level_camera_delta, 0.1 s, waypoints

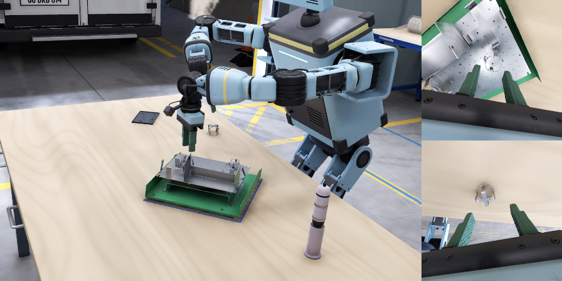R 22 661 1918, 21 94 27, -81 1 59, 64. L -33 636 1455, 0 100 -2, -44 2 90, 41. Base. Camera 1546, 2 39 92, 100 -6 0

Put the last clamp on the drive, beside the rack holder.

R508523501506503497500 L512493494500500499500 B500499500
